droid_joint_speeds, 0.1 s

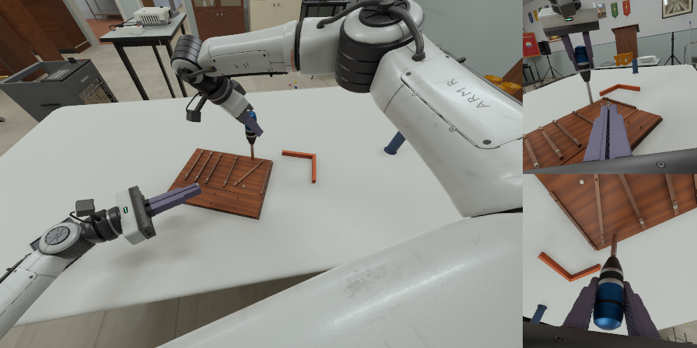R joints 104 7 -110 65 -96 100 -56, 589 -164 161, 18 -52 -84, 94 33 0, 38. L joints 19 47 -38 104 127 -40 99, 457 49 104, 26 -96 -12, -97 -26 1, 2. Torso joints 288. Base. Head -20 50. Camera 143 -26 493, 60 -22 -77, -34 -94 0

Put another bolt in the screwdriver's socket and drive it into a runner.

[-0.01, 0.00, 0.00, 0.00, 0.00, -0.01, 0.01, 0.79, 0.00, 0.00, 0.00, 0.00, 0.00, 0.00, 0.00, 1.00, 0.000, 0.000, 0.000, 0.00, 0.00, 0.00]
